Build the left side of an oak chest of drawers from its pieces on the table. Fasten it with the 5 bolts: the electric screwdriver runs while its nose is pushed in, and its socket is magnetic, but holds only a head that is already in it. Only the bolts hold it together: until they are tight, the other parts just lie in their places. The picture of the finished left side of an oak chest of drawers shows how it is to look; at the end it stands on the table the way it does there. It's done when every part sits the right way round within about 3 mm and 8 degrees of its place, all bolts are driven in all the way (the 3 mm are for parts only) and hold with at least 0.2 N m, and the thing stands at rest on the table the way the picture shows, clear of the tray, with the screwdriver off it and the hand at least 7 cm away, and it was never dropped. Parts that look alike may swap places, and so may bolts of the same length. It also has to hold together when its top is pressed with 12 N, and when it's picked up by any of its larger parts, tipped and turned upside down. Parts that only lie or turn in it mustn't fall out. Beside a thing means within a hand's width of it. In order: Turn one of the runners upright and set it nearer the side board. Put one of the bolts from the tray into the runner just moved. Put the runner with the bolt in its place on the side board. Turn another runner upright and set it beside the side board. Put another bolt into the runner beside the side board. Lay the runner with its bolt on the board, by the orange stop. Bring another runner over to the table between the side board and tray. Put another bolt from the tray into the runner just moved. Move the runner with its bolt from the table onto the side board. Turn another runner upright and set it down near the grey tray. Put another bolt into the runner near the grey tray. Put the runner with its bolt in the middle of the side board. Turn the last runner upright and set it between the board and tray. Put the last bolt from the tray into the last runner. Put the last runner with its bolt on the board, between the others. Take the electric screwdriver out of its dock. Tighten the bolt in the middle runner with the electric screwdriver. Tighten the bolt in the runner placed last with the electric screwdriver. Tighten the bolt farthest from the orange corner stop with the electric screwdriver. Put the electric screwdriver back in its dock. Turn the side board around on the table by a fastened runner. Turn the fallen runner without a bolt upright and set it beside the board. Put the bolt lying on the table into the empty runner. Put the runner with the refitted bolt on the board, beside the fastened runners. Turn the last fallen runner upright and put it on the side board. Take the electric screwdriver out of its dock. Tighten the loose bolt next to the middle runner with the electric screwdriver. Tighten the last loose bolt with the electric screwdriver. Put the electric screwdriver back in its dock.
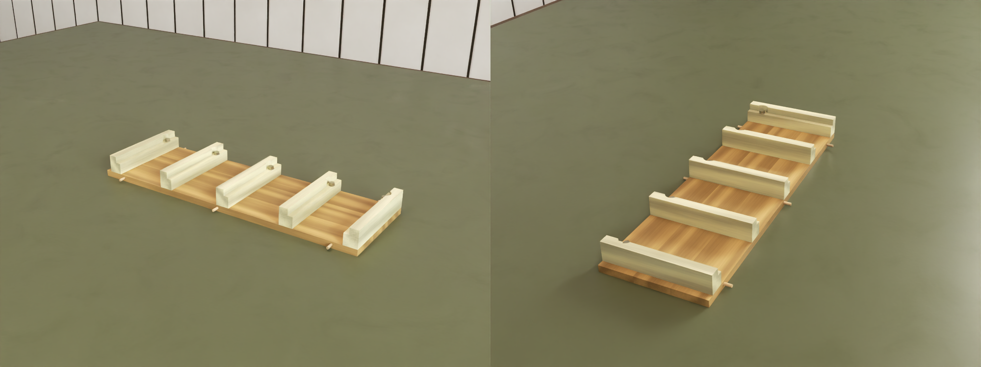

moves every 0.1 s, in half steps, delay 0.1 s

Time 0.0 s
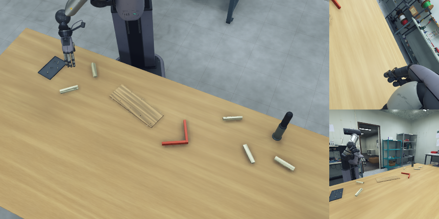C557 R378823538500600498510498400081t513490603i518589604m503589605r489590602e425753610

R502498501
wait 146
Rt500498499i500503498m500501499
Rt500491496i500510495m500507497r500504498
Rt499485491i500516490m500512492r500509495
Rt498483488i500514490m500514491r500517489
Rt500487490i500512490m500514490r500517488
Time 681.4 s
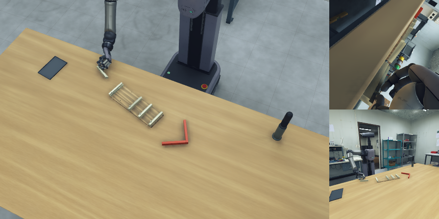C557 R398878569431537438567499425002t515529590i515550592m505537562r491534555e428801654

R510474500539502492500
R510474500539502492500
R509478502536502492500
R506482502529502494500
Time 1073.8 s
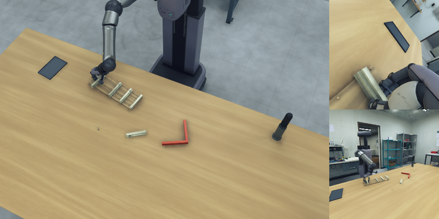C557 R401882548499600501412499548011t513524605i518548605m504547605r489543603e428802602

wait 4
R502496501
R502486501
R502476501500498500500
R505464504500490500500
R508458506500480500500
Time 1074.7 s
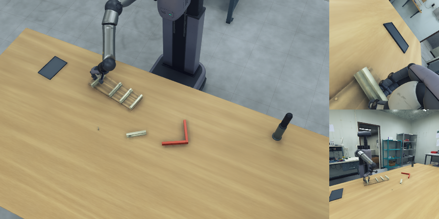C557 R401879548499600501411499546011t513524605i518548605m504547605r489543603e428800603

R517456510500466500500t499512497e479446532
R526460512500454500500
R535466516498444499500
R543474520500438497500t499512496
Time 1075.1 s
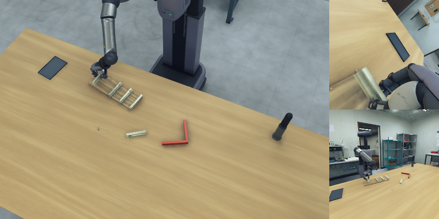C557 R404872550499600500402499521011t513524605i518548605m504547605r489543602e425791608

R546480522501434498500
R549486522501434498500e480452543
R549488522500434500500
R550490523500434500500
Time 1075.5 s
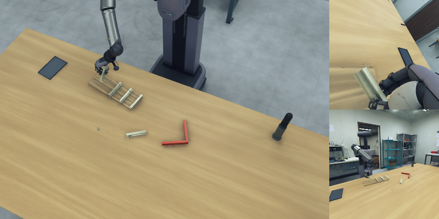C557 R411870554499600500401499484011t513524604i518548605m504547605r489543602e422782615

R550494523500432500500t499512497
R552498524501432498500e482476541
R552502524500432497500
R553504522500434497500
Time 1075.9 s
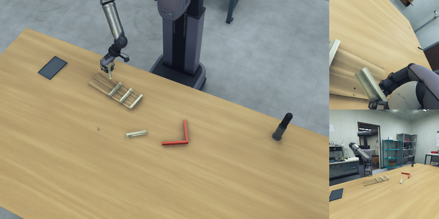C557 R417870557499600500412499452011t513524605i518548605m504547605r489543602e419777622

R552508521500434500500
R552510521500434500500
R547514520500436500500
R544516521500438500500
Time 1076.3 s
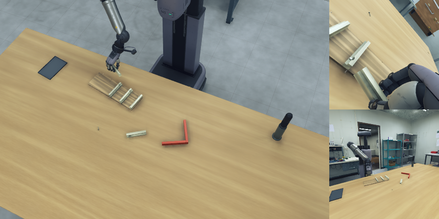C557 R424871560500600499436499423011t513524605i518548605m504547605r489543602e417776627

R540520517501444498500r501496498
R535522514501450498500m499500500
R527526510501458498500
R521528508500464500500r501497499
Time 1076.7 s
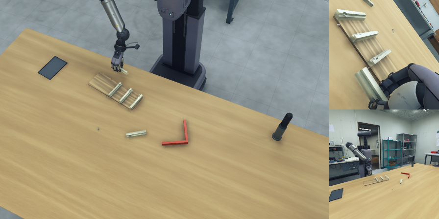C557 R430876562500600500464500407011t513524605i518548605m503547605r489543602e414778629

R515528506500470500500m500498499
R511528506500478500500
R508524503498486499500
R506520502
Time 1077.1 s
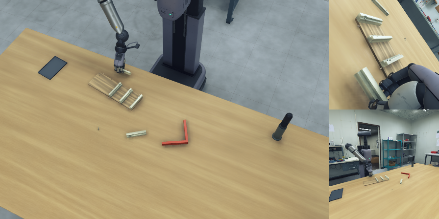C557 R431880562500600499475499403011t513524605i518548605m503547605r490543603e412781629

R504516501
R503512500
R501510498
Rt499508498i500494498m500499500r500498499
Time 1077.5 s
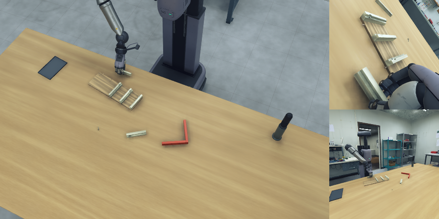C557 R432882562501600499476499403011t513524605i518548605m503547605r490543603e411784629

Rt500502500i500498500m500499500r500499500
Rt500499500i500501500m500501500r500501500
Rt500498500i500503500m500503500r500502500
Rt500497500i500504500m500504500r500504500
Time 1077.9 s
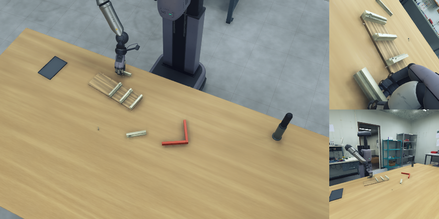C557 R432883562501600499476499403014t513522605i518549606m503547605r489544603e411784628

Rt500496500i500506500m500506500r500506500
Rt500494500i500510500m500511500r501512500
Rt500498499r501509499
Rr500508499
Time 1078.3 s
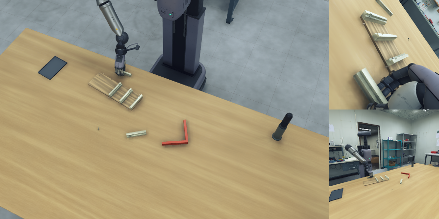C557 R432883562501600499476499403028t513517605i518558606m503558605r490555603e411784628

Rt500501500r499506500
hold
hold
Rr500501500
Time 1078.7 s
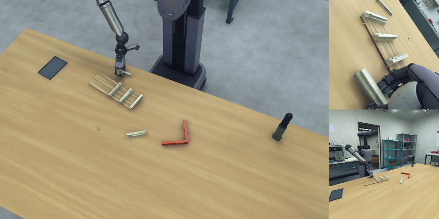C557 R432883562501600499476499403030t513518605i518560606m503560605r489561602e411784628

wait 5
R502496501
R502492501
R502482501
R502472501
R502462501
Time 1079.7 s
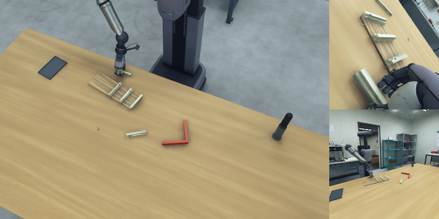C557 R431881562501600499476499403030t513518605i518560606m503560605r489561602e411783629

R503458500
R503466500502500501500
hold
R503490500
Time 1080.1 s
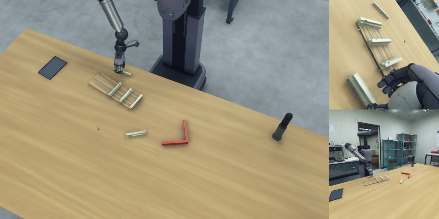C557 R432875562500600499476499403030t513518605i518560606m503560605r489561602e413778631

hold
hold
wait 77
Rt500499500i500502500m501499500
Rt500493501i499509501m501491495r500495498
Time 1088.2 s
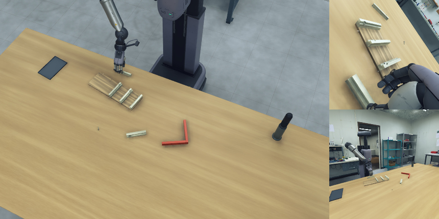C557 R432875562500600500476500403030t513518605i518561606m503560605r489561602e413777631

Rt500482501i497519501m501482481r501483487
Rt500475499i496524498m501479466r502475471
Rt500478498i496519497m501487466r502479460
Rr501490468
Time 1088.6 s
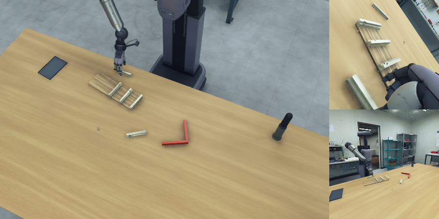C557 R432875562500600500476500403054t513495605i514585605m505537573r491535574e413777631

hold
Rm501500496r500500494
Rr500501497
hold
R502498501
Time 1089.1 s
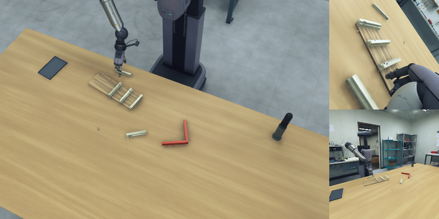C557 R432875562500600500476500403061t513490603i513589604m506537562r491534555e413777631

hold
R502496501e510500507
hold
Re522504514
Re525504516
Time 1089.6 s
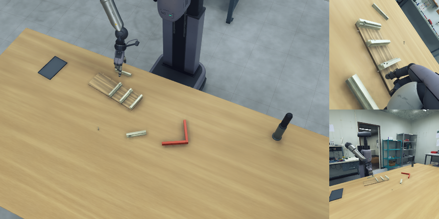C557 R432875563500600499476499403061t513490603i513589604m506537562r491534555e415777632

Re531506518
Re534506521
Re538506519
R503498500e541506518
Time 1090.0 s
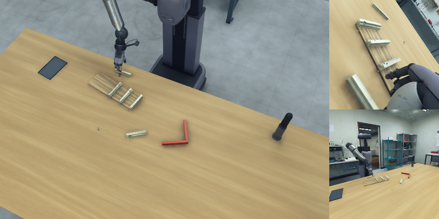C557 R432875563500600499476500403061t513490603i513589604m506537562r491534555e420778635

Re542506517
Re542508517
Re539508514
Re535508514
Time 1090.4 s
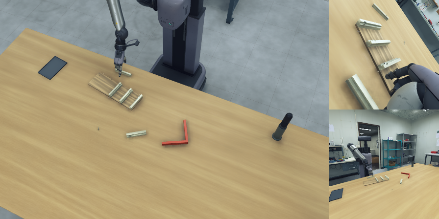C557 R432875563500600500476500403061t513490603i513589604m506537562r491534555e426780638

R503500500
Re518510509
hold
hold
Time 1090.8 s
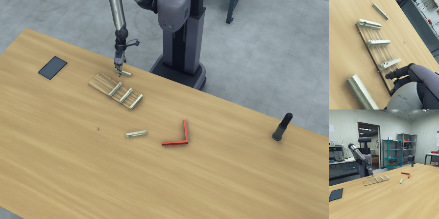C557 R432875563500600500476500403061t513490603i513589604m506537562r491534555e430781640

hold
hold
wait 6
R501494498
R501484498
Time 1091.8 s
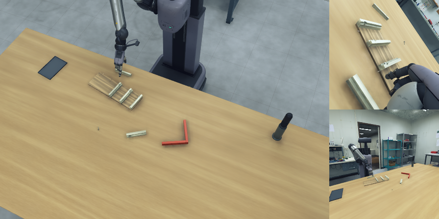C557 R432875563500600500476500403061t513490603i513589604m506537562r491534555e430781640

R496468495499502502500t500508500i500492501
R490454487499508502500t500514496i500489497
R476452469500516503500t500516489i500488493
R458464443500524503500t500513488i500488487
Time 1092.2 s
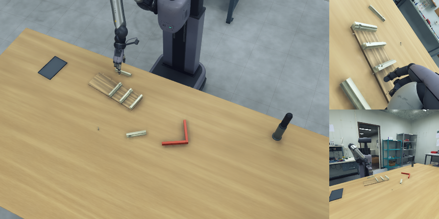C557 R430869561500600499472499404041t513503600i513577602m506537562r491534555e431780642

R440484420502532504500t500511491i500490490
R426504405502536504500t501511496i501490494
R419518397501536506500t501510498i501490498
R419524395501536506500t501512499i501488499
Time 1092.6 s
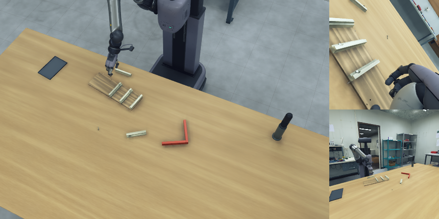C557 R419868547498600501455500411021t514516591i514563592m506537562r491534555e431785631

R419530395501536506500i501488500e499574402
R421534399501536506500t501505500i501495500
R425536406501534506500t501503500i501496500
R433536415501530506500t500499500
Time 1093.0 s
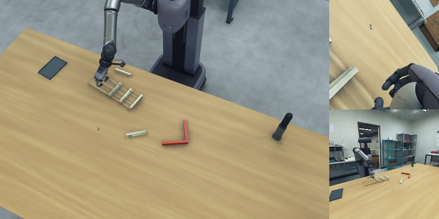C557 R406873531496600503438500421008t515525591i515554592m506537562r491534555e430798615

R442534427499526504500t500500498i501492497m500500499r500500499
R453532440499524504500t500507496i502488494m500500497r500500497
R465532454499520504500t501513494i502486492
R476530465500516503500i501491495m500500497
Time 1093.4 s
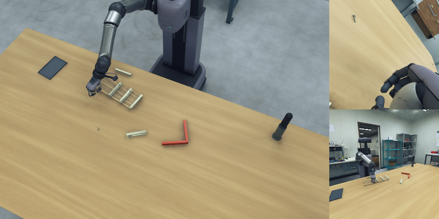C557 R397879520495600504427499432000t515532587i518541586m506537560r491534553e432813604

R487522478500512503500t500497502i498510505m500499503r500500503
Ri497510505
R500504497t500495504
hold
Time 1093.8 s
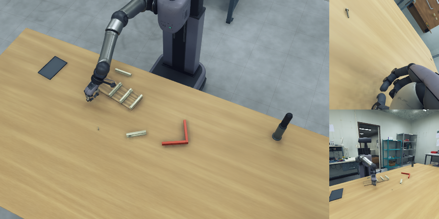C557 R396882518494600505424499435003t515528590i515551591m506536563r491534556e434819600

hold
hold
hold
B501501500
B509506500
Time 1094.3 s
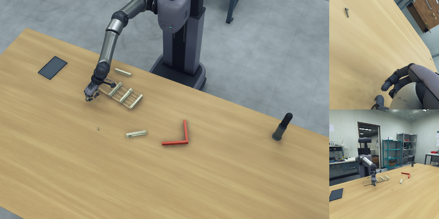C557 R395882518494600505424499435004t515528591i515551591m506536563r491534556e434820600

B520515500
R502502494 B532524500
B540530500
B546533500
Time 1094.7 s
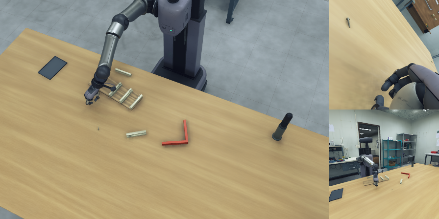C557 R398881506494600505424498435004t515528591i515551591m506536563r491534556e437820585

B547534499
B543532499
B536527500
B527520500
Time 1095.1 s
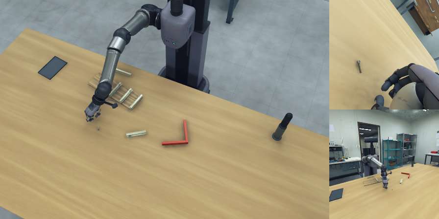C557 R401882481494600505424499435004t515528591i515551591m506536563r491534556e440820562

B515511500
hold
hold
hold
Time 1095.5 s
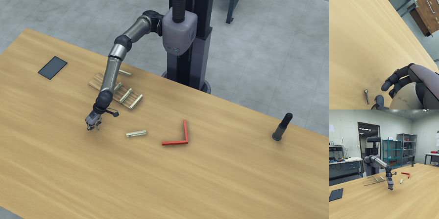C557 R402882475494600505424499435004t515528591i515551591m506536563r491534556e441819558

hold
hold
hold
hold
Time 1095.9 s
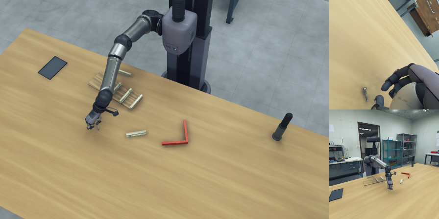C557 R402882475494600505424499435004t515528591i515551591m506536563r491534556e441820558

hold
hold
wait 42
R506500499500504500500t500499500i500501500
R514506498500510500500
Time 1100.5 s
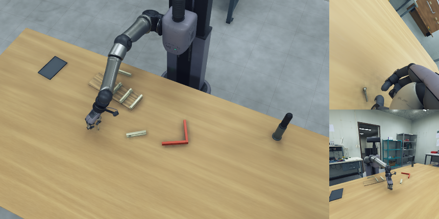C557 R402882475494600505424499435004t515527591i515552591m506536563r491534556e441820558

R519512494500516500500
R521518496500518500500
R517518498
R510518500500508500500
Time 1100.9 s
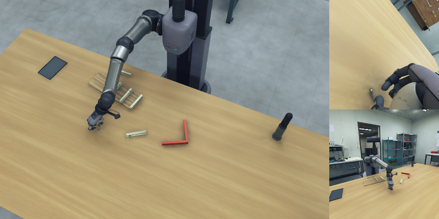C557 R405885474495600505419499442005t515527591i515552591m506536563r491534556e444822555

R504512501
hold
hold
hold
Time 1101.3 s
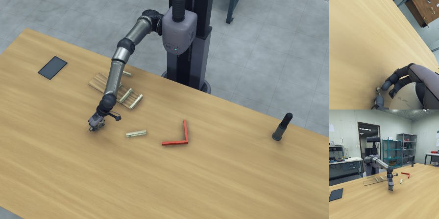C557 R406887474495600505418499443005t515527591i515552591m506536563r491534556e445824555

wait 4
R503500500
R504502498497500500500
R504504498
hold
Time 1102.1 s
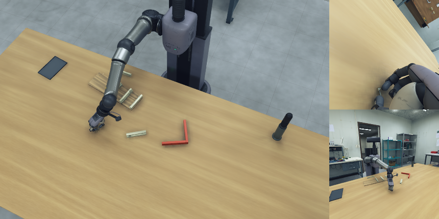C557 R406887474495600504418498443005t515527591i515552591m506536563r491534556e445824555

R503504500
hold
R502498501i499500501
hold
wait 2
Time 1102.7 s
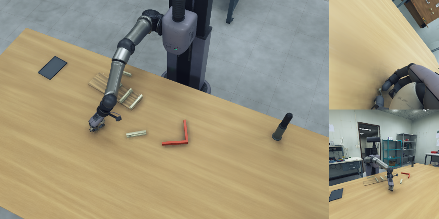C557 R406887474495600504418498443005t515527591i515552592m506536563r491534556e445824555

hold
Ri500501501
hold
Rt500505500i501495500
hold
Ri500495500
Rt500503500i500495500
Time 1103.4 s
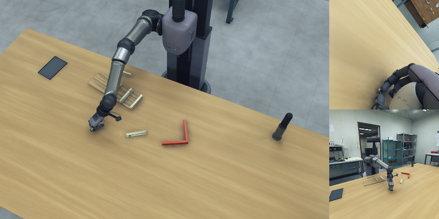C557 R406887474495600504418498443000t515531591i516548592m506536563r491534556e445824555

Rt500503500i500495500
Rt500503500
Rt500499499i500499500
Rt500501498i500499499m500500499r500500499
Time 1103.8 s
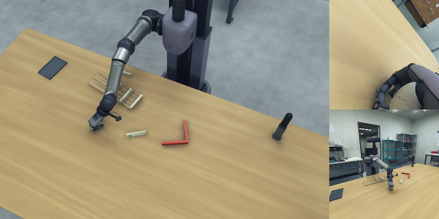C557 R406887474495600504418498443000t515532591i516544592m506536563r491534556e445824555

Rm500500498r500500498
Rt500502499
Ri500499500m500500498r500500498
hold
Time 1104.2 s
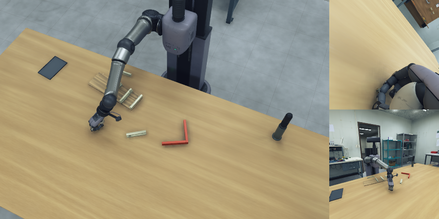C557 R406887474495600504418498443000t515532590i516544591m506536561r491534554e445824555

Rm500500498
hold
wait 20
Ri500498499
hold
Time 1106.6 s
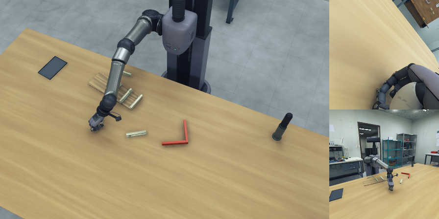C557 R406887474495600504418498443000t515532590i516544591m506536559r491534553e445824555

hold
Rt500501500
hold
hold
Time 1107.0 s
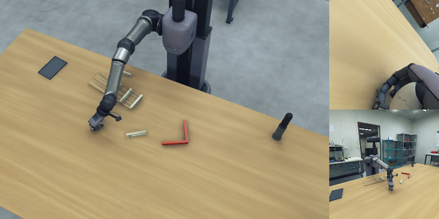C557 R406887474495600504418498443000t515532590i516544591m506536559r491534553e445824555

hold
hold
hold
hold
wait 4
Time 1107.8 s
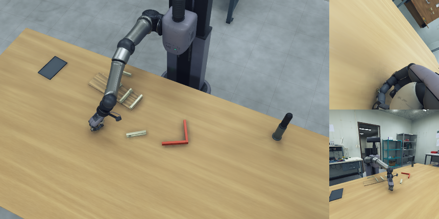C557 R406887474495600504418498443000t515532590i516544591m506536559r491534553e445824555

R502492501
R502482501
R503468502500504500500
R502456507500514500500i500499500
R504450518500528500500t501502499
